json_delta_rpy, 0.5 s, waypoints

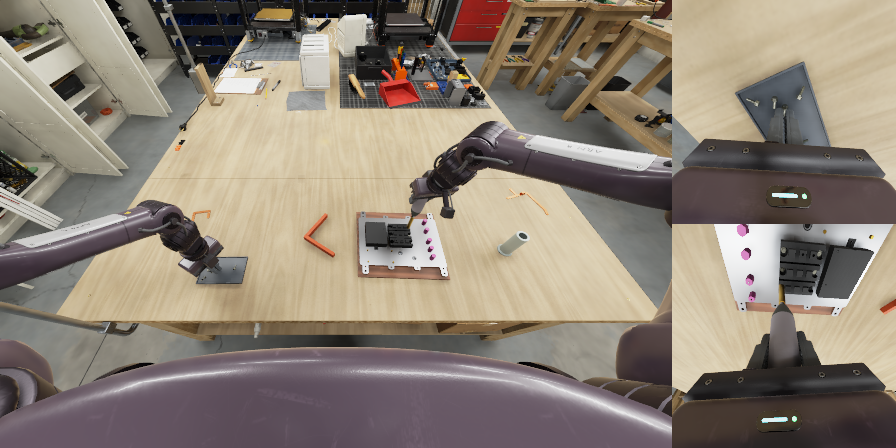R 592 -261 178, 36 5 -93, -13 99 0, 36. L 430 398 15, 0 0 -100, 88 -47 -1, 3. Base. Head 0 55. Camera 127 0 711, 57 0 -82, 0 -100 0

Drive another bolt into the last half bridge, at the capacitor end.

{"right": {"position": {"x": 0.0, "y": 0.4, "z": -3.0}, "rotation": {"roll": 0.0, "pitch": -0.3, "yaw": 0.0}, "grip": 0.00}, "left": {"position": {"x": 4.9, "y": -13.5, "z": 33.0}, "rotation": {"roll": -1.9, "pitch": -0.6, "yaw": -7.5}, "grip": 0.00}, "base": {"forward": 0.0, "left": 0.1, "turn_left": 0.0}}
